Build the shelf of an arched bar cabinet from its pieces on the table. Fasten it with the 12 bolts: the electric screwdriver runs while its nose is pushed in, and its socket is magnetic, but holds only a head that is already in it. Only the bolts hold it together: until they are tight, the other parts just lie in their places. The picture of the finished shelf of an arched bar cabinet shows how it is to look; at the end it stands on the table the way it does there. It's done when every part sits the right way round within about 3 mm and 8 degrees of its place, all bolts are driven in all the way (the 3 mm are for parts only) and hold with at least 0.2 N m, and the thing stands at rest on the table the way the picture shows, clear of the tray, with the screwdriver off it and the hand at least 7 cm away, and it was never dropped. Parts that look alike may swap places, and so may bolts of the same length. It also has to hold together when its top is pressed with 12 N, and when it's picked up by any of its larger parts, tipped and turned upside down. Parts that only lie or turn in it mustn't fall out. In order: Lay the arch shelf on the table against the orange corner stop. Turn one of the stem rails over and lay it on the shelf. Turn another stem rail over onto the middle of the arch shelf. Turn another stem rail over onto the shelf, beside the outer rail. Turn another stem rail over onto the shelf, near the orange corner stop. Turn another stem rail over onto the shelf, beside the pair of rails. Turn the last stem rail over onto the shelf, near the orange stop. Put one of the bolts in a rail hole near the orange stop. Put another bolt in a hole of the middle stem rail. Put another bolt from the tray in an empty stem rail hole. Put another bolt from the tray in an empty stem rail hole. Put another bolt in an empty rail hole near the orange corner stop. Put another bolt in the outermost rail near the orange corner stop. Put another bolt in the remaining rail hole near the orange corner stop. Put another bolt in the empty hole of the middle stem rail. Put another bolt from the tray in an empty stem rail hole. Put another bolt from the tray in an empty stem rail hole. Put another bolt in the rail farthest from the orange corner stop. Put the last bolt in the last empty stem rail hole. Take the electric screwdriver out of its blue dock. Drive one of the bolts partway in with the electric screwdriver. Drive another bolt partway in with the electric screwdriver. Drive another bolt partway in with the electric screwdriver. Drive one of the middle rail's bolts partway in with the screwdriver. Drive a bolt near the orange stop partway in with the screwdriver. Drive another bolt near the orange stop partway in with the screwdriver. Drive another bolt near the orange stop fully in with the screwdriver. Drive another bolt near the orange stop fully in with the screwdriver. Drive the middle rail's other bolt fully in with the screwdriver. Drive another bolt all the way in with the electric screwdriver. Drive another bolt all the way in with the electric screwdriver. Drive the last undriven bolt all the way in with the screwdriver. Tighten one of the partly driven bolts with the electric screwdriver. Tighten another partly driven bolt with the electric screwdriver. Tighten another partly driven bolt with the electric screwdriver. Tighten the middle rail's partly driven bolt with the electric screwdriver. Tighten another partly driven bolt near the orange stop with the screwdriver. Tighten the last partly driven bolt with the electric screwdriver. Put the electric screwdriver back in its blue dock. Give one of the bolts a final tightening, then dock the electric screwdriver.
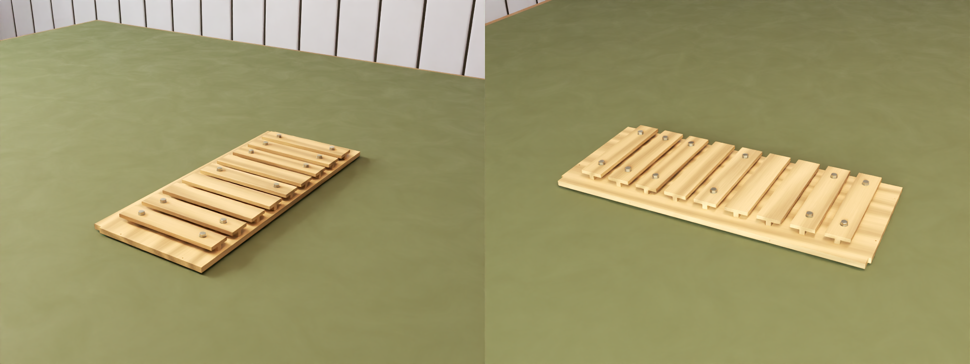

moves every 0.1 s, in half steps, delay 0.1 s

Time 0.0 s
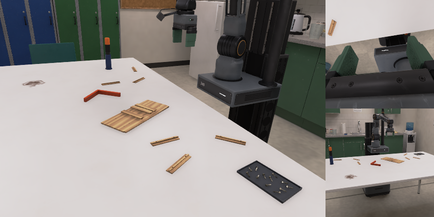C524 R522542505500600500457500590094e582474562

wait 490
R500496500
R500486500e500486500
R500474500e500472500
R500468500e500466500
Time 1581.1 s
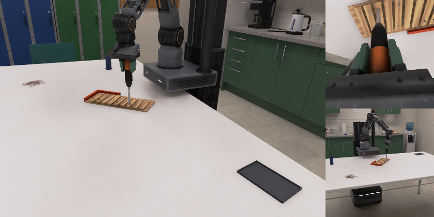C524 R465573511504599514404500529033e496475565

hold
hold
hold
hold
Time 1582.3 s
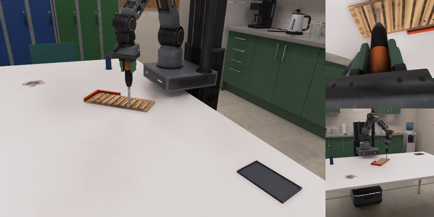C524 R465573511504599514404500529033e496475565

hold
hold
hold
hold
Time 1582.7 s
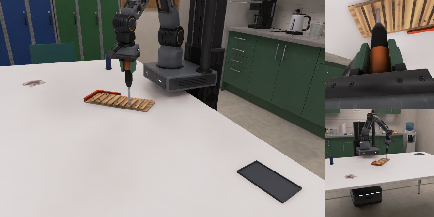C524 R465573511504599514404500529033e496475565

hold
R500502500
R500504500
hold
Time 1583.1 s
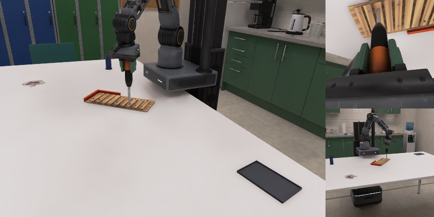C524 R465573511504599514404500529033e496475565

R500506500
hold
R500506500
R500506500
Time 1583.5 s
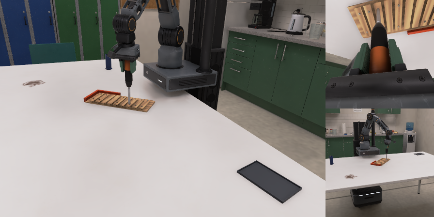C524 R465573511504599514404500529033e496475565

R501508502
hold
hold
R500508500
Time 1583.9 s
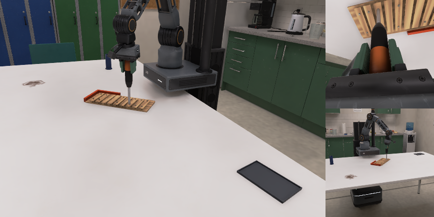C524 R465573511504599514404500529033e496475565

hold
R501508502
R501508502
hold
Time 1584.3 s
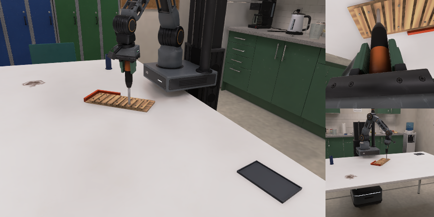C524 R465574511504599514404500529033e496475564

R500508500
hold
R500510500
hold
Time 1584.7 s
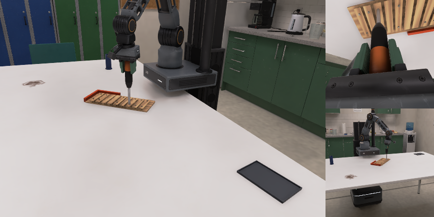C524 R465574511504599514404500529033e496475564

hold
R501510502
hold
hold
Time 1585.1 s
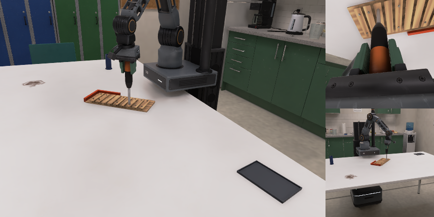C524 R465574511504599514404500529033e496475564

R500510500
hold
hold
hold
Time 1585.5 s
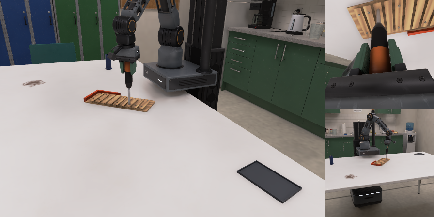C524 R465574511504599514404500529033e495475564

hold
hold
hold
hold
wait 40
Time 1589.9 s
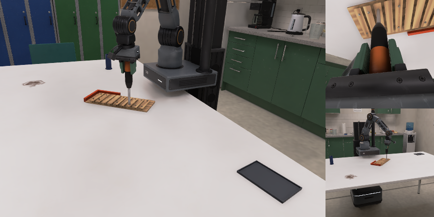C524 R465574511504599514404500529033e495475564

hold
hold
hold
hold
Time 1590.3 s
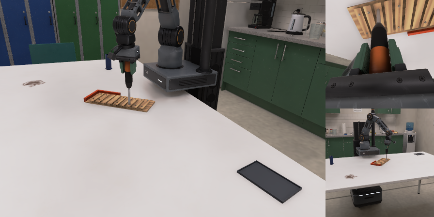C524 R465574511504599514404500529033e495475564

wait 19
R501504502
R499498502
R495498504499500496500
R490500503498500492500
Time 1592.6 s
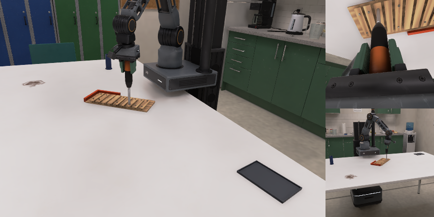C524 R465573511505599513404501529033e495475565

R485502505496500489500
R481504506496500487500
R477504507495502485500
R475504508495500485500
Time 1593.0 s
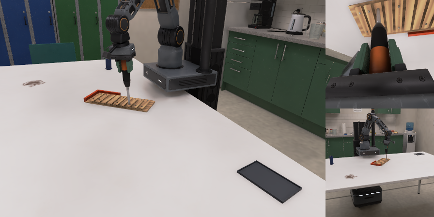C524 R461574512516598510405512529033e492476565

R475506508495500485500
R475506508495500485500
R476506510495500485500
R477508507495500485500
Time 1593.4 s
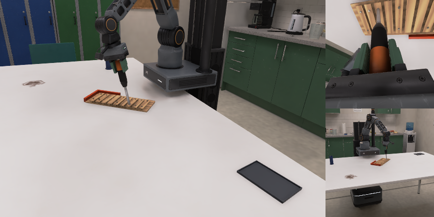C524 R456574514529596506408526528033e486478564

R477508507496500487500
R479508506496500487500
R481508506496500489500
R483508505496500489500
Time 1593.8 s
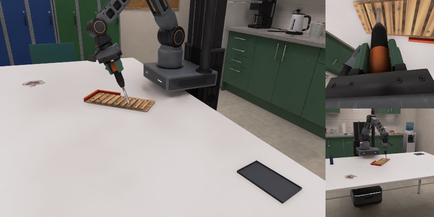C524 R451576515540591503412538527033e480482563

R485506505497500490500
R489504504498500492500
R492500502
R496496501499500498500
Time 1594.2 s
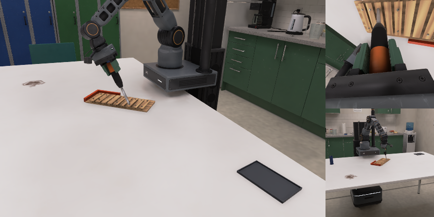C524 R448577516546589501414544526033e476484562

R498490501
R498484501
R500484500
R500484500
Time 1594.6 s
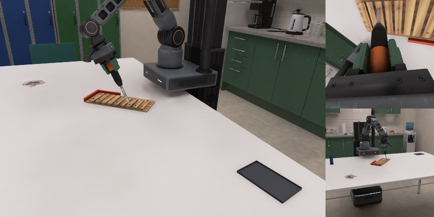C524 R448574516546589501414545526033e477483563

R500480500501500504500
R502472499502500508500
R503474497505500517500
R503480495508500525500
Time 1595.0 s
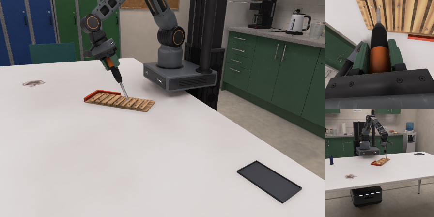C524 R448570516540592503411538527033e481480565

R505482494509498531500
R504484493511498536500
R506488492509498535500
R505492494507498529500
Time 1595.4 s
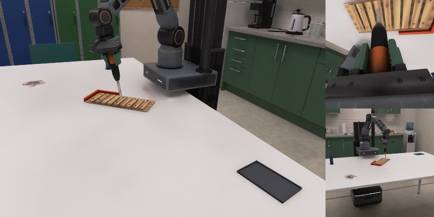C524 R449567514515598510405512528033e488476566

R503496497506500521500
R503496497504500513500
R502498499
R500498500501500502500
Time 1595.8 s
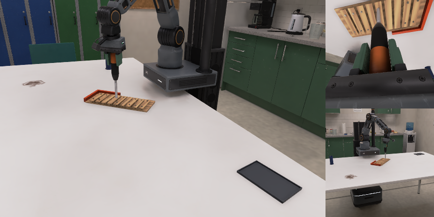C524 R450567513504599513404500528033e491475566

hold
hold
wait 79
R501500502500496500500
R501504504500486500500
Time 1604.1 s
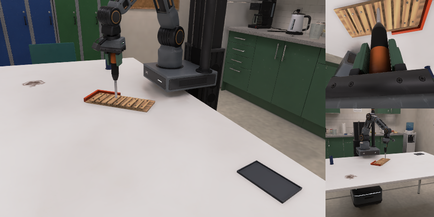C524 R450567513504599514404500527033e491475566

R501506504500480500500
R501506504500476500500
R501506504500476500500
R501506504500476500500
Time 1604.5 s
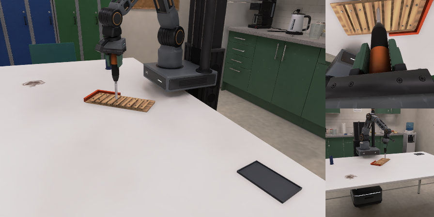C524 R450568514502599514401500512033e492475566

R501506504500476500500
R501506502500476500500
R501506502500480500500
R501506502
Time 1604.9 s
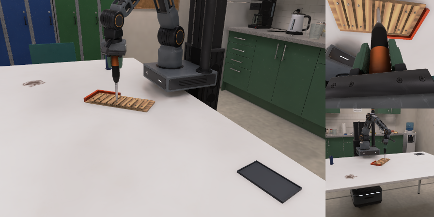C524 R450570515499599514400500494033e492475566

R500506500
R500504500
R500504500
hold
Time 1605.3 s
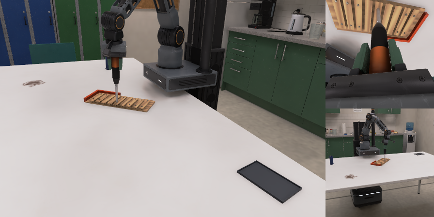C524 R450572515499599514400500492033e491476566

R500502500500498500500
hold
R500502500500500500500
hold
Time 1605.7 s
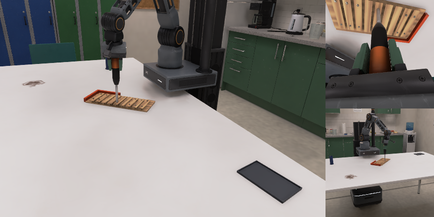C524 R450573515499599514400500491033e491476565

R500500500
R500502500
hold
hold
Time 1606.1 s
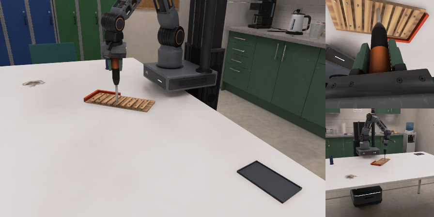C524 R450573515499599514400500492033e491476565

hold
hold
hold
hold
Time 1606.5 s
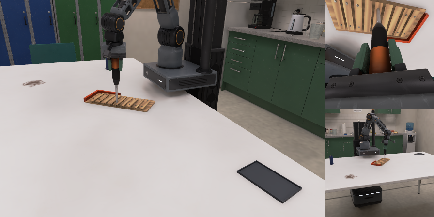C524 R450573515499599514400500492033e491476565

hold
hold
hold
hold
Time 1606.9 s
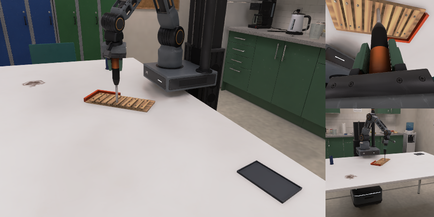C524 R450573515499599514400500492033e491476565

hold
hold
hold
hold
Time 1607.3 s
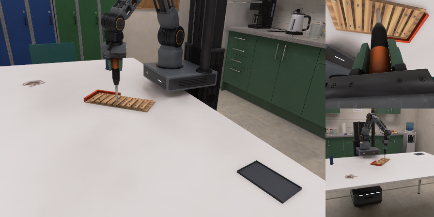C524 R450573515499599514400500492033e491476565

hold
hold
hold
hold
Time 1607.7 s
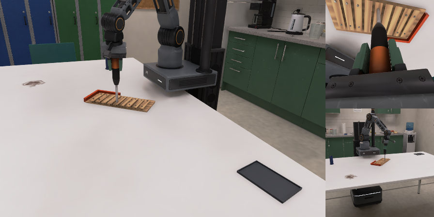C524 R450573515499599514400500492033e491476565

hold
hold
hold
R500504500
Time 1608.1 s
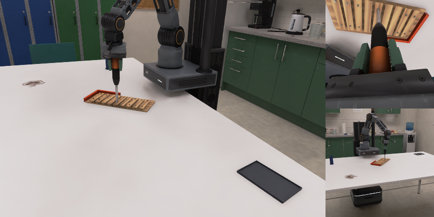C524 R450573515499599514400500491033e491476565

hold
R500506500
hold
R500506500
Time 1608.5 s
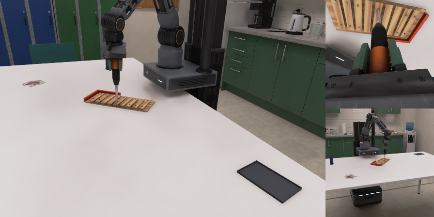C524 R450573515499599514400500492033e491476565

hold
R501506502
R501506502
R501508502
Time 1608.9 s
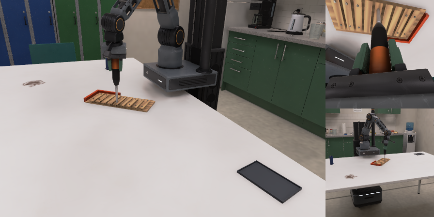C524 R450573515499599514400500491033e491476565

hold
R500508500
hold
hold
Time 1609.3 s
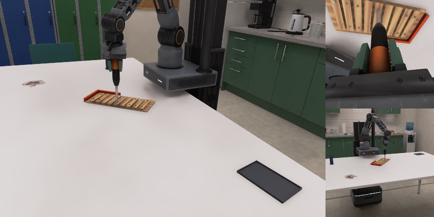C524 R450574515498599514400500491033e491476565

R498508501
hold
R501508502
R501508502
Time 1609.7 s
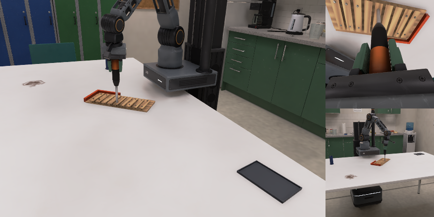C524 R450574515499599514400500491033e491476565

R500508500
R500510500
hold
hold
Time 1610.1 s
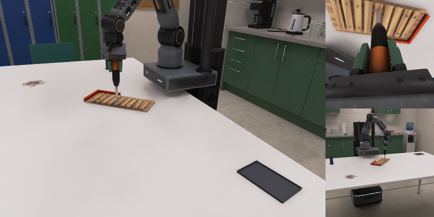C524 R450574515499599514400500492033e491476565

hold
R501510502
hold
hold
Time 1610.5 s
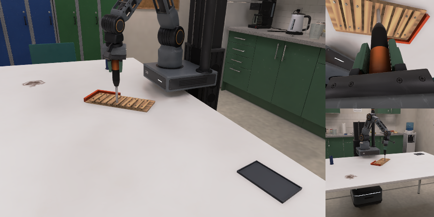C524 R450574515499599514400500491033e491476565

hold
hold
hold
hold
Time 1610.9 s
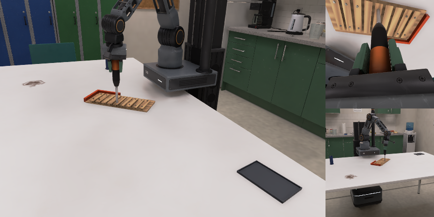C524 R450574515498599514400500491033e491476565

hold
hold
hold
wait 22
R500504500
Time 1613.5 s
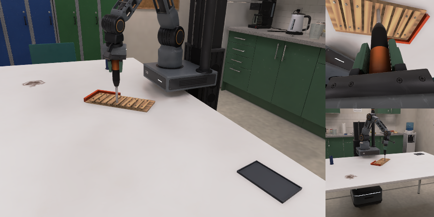C524 R450574515498599514400500491033e491476565

R500498500
R496496501501500496500
R490500501500500494500
R485502498501500489500
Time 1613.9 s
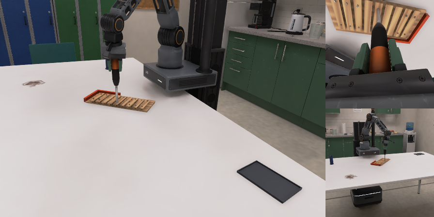C524 R449573515501599514400502491033e490477565

R480502498502500485500
R477502499501500483500
R475504499501500483500
R474504497501500483500
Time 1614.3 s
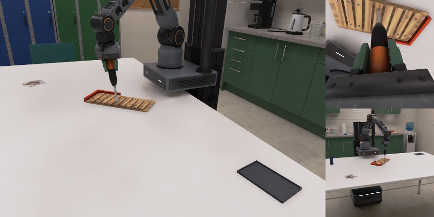C524 R445574515514598515402515491033e484480562

R474506497502500485500
R474506497502500485500
R475506499502500485500
R475508499502502485500
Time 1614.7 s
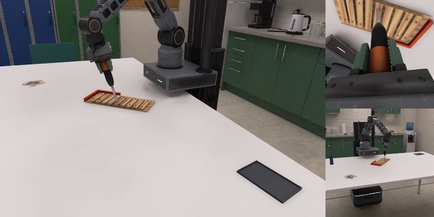C524 R439575514527595517405529491033e477486559

R477508499502500485500
R479508500500500487500
R481506500501500489500
R485506498501500491500
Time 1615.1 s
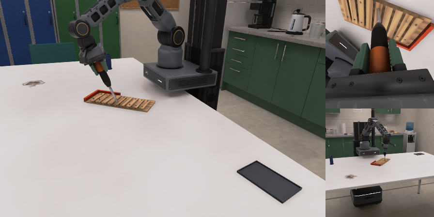C524 R435576514539591517409540492033e470492556

R487504498502500493500
R491500499501500496500
R496496499
R498490501
